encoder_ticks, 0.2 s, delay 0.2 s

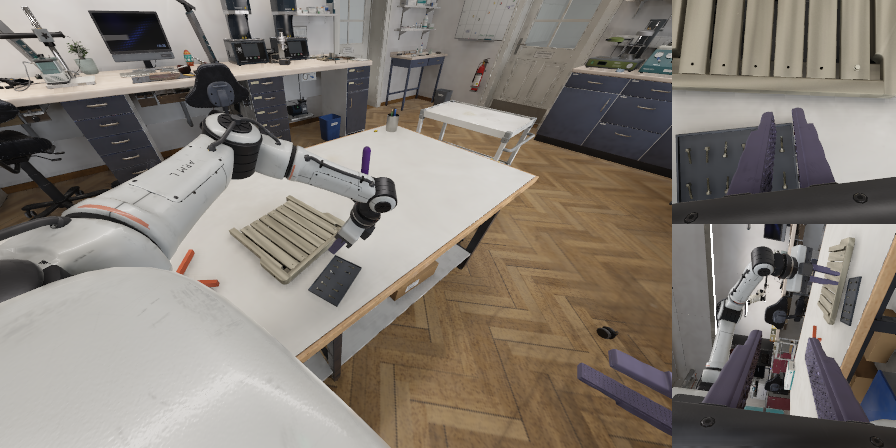R joints 56 66 -80 86 -4 70 -24, 432 -177 978, 0 100 0, 1 0 -100, 46. L joints 91 36 -116 85 79 -88 -30, 495 339 817, -6 45 -89, 99 16 1, 18. Torso joints 351. Base. Head 38 42. Camera 135 52 1326, 58 46 -67, 62 -78 0
2682,2803,1135,3031,2000,2848,1773,46,3085,2461,733,3010,2942,1048,1706,18,351,0,0,2048,2485,2528

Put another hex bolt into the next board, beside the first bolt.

2681,2801,1134,3030,2000,2848,1770,46,3034,2266,658,2947,2911,894,1826,18,354,0,0,2048,2486,2528
